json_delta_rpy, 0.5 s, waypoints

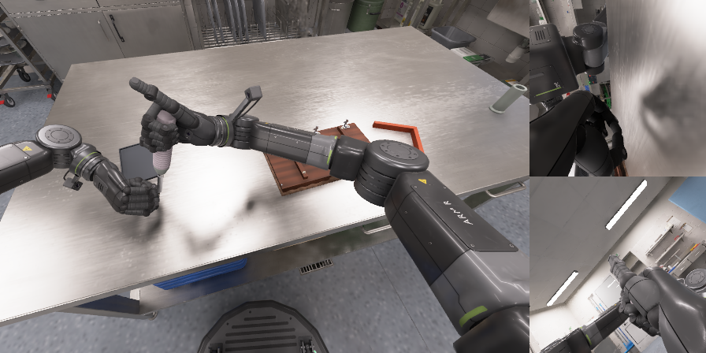R 392 159 261, -91 32 26, 41 79 45, 0, tips 65 95 80, 22 34 65, 5 31 59, -11 28 54, -27 36 70. L 433 225 28, 21 -79 -57, 97 26 0, 0, tips 17 -39 106, 19 -50 108, 7 -43 67, -10 -42 60, -21 -40 55. Base. Camera 158 -3 490, 58 -5 -81, -6 -100 1

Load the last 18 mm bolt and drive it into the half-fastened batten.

{"right": {"position": {"x": 30.6, "y": -27.9, "z": 0.5}, "rotation": {"roll": 1.6, "pitch": -2.0, "yaw": -0.9}, "thumb": {"thumb_x": -1.5, "thumb_y": 0.7, "thumb_z": -0.1}, "index": {"index_x": 0.4, "index_y": 1.6, "index_z": -3.4}, "middle": {"middle_x": -0.3, "middle_y": 4.3, "middle_z": -2.9}, "ring": {"ring_x": -0.1, "ring_y": 3.3, "ring_z": -3.6}, "little": {"little_x": -0.2, "little_y": 1.0, "little_z": -3.8}}, "left": {"position": {"x": 0.2, "y": 0.1, "z": -0.1}, "grip": 0.01, "thumb": {"thumb_x": 1.0, "thumb_y": -3.0, "thumb_z": -1.0}, "index": {"index_x": 0.1, "index_y": 2.1, "index_z": -1.3}, "middle": {"middle_x": -0.1, "middle_y": -0.1, "middle_z": 0.6}, "ring": {"ring_x": 0.0, "ring_y": -0.1, "ring_z": -0.1}, "little": {"little_x": 0.4, "little_y": -0.2, "little_z": 0.5}}, "base": {"forward": 0.0, "left": -0.1, "turn_left": 0.0}}
